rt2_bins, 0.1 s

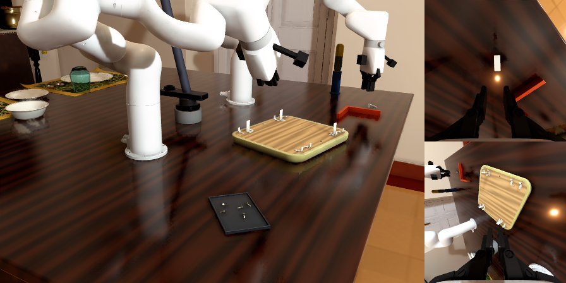R 410 -249 249, 0 70 -71, 0 -71 -70, 8. L 548 504 97, 0 0 -100, 66 -76 0, 28. Camera 766 -1201 454, -45 82 -35, 88 48 0

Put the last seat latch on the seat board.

0 128 128 128 128 128 128 229 128 128 124 128 128 128 174
